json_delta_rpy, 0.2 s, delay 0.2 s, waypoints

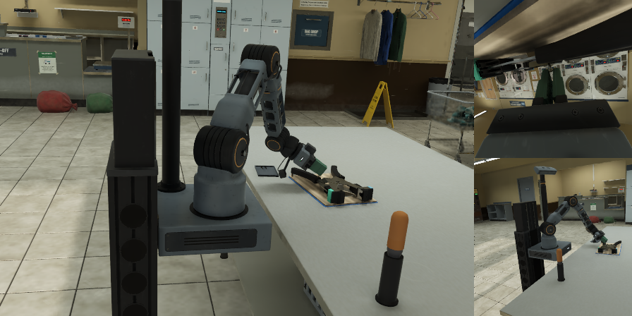R 469 308 69, 81 -24 -53, 28 96 0, 5. Base. Camera -151 -1150 567, 20 93 -29, 98 -20 5

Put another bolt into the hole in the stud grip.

{"arm": {"position": {"x": -5.8, "y": 1.1, "z": -0.4}, "rotation": {"roll": -4.4, "pitch": -13.3, "yaw": 0.5}, "grip": 0.00}}
